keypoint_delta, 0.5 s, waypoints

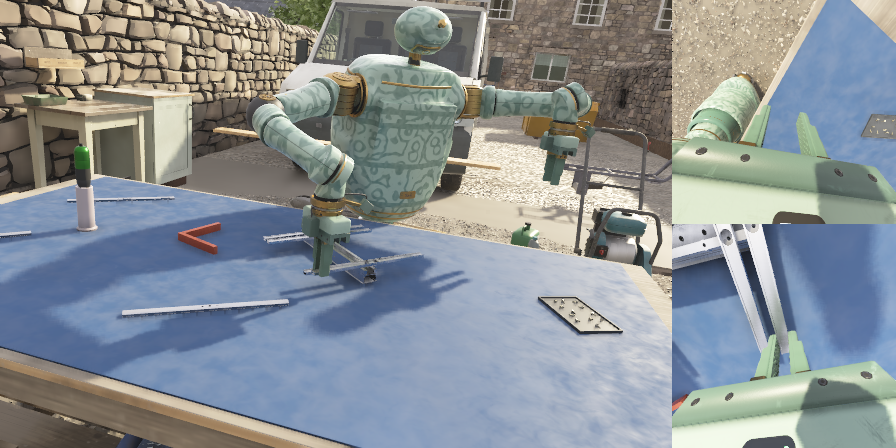R 5 403 936, -1 100 0, 55 0 -84, 14. L 611 248 1317, 0 100 0, 3 0 -100, 38. Base. Camera 457, 3 31 95, 100 -9 0

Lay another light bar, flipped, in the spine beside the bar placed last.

R499508499508500491493500514 B500500500
